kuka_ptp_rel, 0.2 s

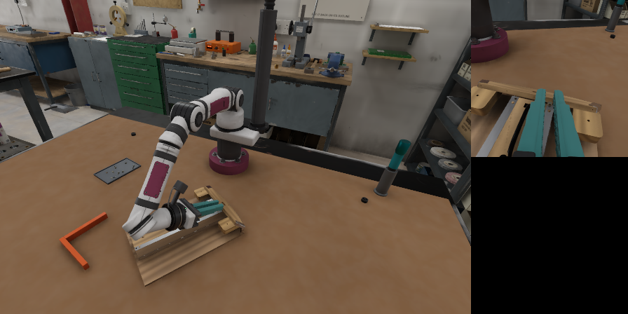R joints -1 75 57 -33 144 -38, 318 101 77, -85 37 -37, 40 92 0, 10. Camera 785 337 599, -78 -30 -55, -39 92 4

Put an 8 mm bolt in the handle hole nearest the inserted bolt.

PTP_REL {A1 2.71, A2 -2.66, A3 0.56, A4 -2.53, A5 1.55, A6 0.82}
